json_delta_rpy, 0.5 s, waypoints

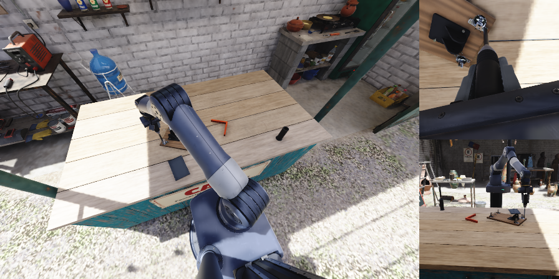R 645 279 928, 19 5 -98, -29 96 0, 32. Base. Camera 9 132 1604, 54 -18 -82, -31 -95 0

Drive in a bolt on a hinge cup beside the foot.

{"arm": {"position": {"x": -0.7, "y": 0.6, "z": -4.7}, "rotation": {"roll": 0.3, "pitch": -0.1, "yaw": 0.0}, "grip": 0.00}}
